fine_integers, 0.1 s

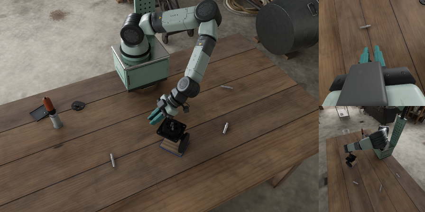R 411 -123 190, -8 -70 -71, -99 11 0, 17. Camera 1028 -410 1113, -57 29 -77, 44 90 2
41092,-12274,18953,16503,-18409,6817,1726

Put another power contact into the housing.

40085,-15266,17893,16014,-20143,5495,1726
